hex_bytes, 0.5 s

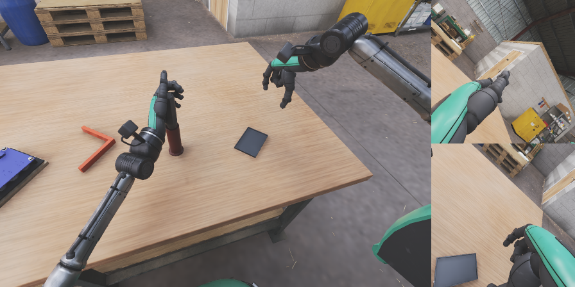R 179 332 468, 0 100 0, -39 0 92, 47, tips 15 4 123, 15 90 124, 7 43 74, -10 40 66, -21 39 60. L -54 318 433, 84 -11 54, 55 17 -82, 0, tips 64 -96 79, 23 -77 104, 5 -81 110, -13 -75 105, -31 -66 90. Base. Head -18 42. Camera 517, 3 76 65, 100 -4 0

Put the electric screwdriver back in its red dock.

8008008008008008008248008008008008008008008008008008008008008008007F278C723800800800FF68007FD80F8007F18098007F38067FF7F18078017F4801800800800800800
